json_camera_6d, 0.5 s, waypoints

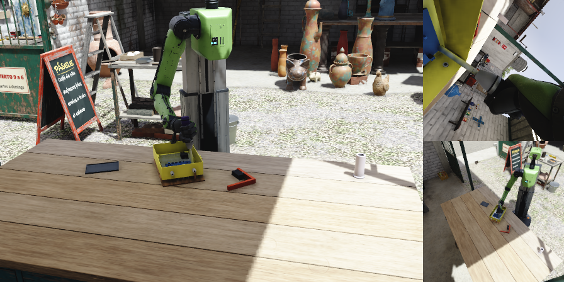R -117 -18 1792, -20 30 -93, 97 -7 -23, 0, tips 37 65 103, 20 34 73, 6 33 72, -9 30 65. Base. Camera 1590, -3 -93 -37
{"arm": {"position": [-0.117, -0.018, 1.792], "rotation": [0.131, 0.953, 0.273, 0.970, -0.067, -0.234], "gripper": 0.000, "thumb": [0.037, 0.065, 0.103], "index": [0.020, 0.034, 0.073], "middle": [0.006, 0.033, 0.072], "ring": [-0.009, 0.030, 0.065]}, "base": [0.000, 0.000, 0.000]}

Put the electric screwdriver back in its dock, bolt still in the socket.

{"arm": {"position": [-0.122, -0.012, 1.803], "rotation": [0.153, 0.960, 0.234, 0.970, -0.100, -0.222], "gripper": 0.000, "thumb": [0.034, 0.072, 0.097], "index": [0.022, 0.045, 0.055], "middle": [0.006, 0.045, 0.056], "ring": [-0.009, 0.043, 0.050]}, "base": [0.000, 0.000, 0.000]}
